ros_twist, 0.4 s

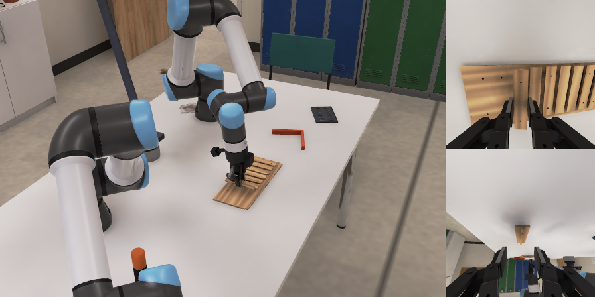R 618 -638 49, -13 75 -65, -98 -18 -1, 45. L 427 -55 56, 1 19 -98, 2 98 19, 22. Camera 1014 -1300 1013, -40 76 -52, 89 45 -2

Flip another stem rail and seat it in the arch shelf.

right_twist: {linear: {x: -0.006, y: 0.000, z: -0.039}, angular: {x: 0.00, y: 0.00, z: -0.03}}
right_gripper: {position: 0.030}
left_twist: {linear: {x: 0.000, y: -0.001, z: -0.027}, angular: {x: 0.00, y: 0.00, z: 0.00}}
left_gripper: {position: 0.017}
